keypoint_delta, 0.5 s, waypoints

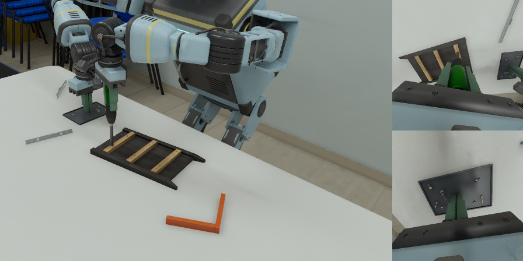R -332 686 1291, 0 100 1, -62 0 -78, 2. L -203 538 1052, 0 100 -1, -52 0 85, 31. Base. Camera 1461, 4 50 87, 100 -8 0

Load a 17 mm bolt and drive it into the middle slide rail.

R498482500498499496503499503 L500504499516499476484500528
